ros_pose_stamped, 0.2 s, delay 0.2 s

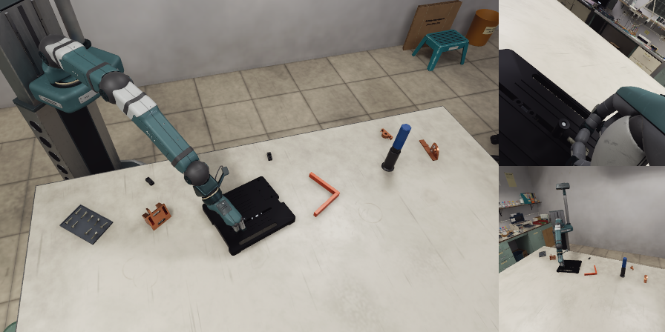R 845 -147 24, 14 14 -98, 90 -42 7, 0, tips 19 37 106, 20 51 108, 7 45 63. Base. Camera 1159 -664 1047, -30 57 -76, 88 47 0
pose: {position: {x: 0.8446, y: -0.1474, z: 0.0242}, orientation: {x: -0.837, y: -0.538, z: -0.096, w: 0.020}}
gripper: {position: 0.0000}
thumb: {thumb_x: 0.0192, thumb_y: 0.0374, thumb_z: 0.1064}
index: {index_x: 0.0200, index_y: 0.0507, index_z: 0.1081}
middle: {middle_x: 0.0068, middle_y: 0.0450, middle_z: 0.0627}
base: {forward: 0.0000, left: 0.0000, turn_left: 0.000}

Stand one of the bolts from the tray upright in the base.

pose: {position: {x: 0.8446, y: -0.1477, z: 0.0219}, orientation: {x: -0.832, y: -0.547, z: -0.090, w: 0.015}}
gripper: {position: 0.0003}
thumb: {thumb_x: 0.0203, thumb_y: 0.0474, thumb_z: 0.1014}
index: {index_x: 0.0211, index_y: 0.0408, index_z: 0.1005}
middle: {middle_x: 0.0068, middle_y: 0.0453, middle_z: 0.0633}
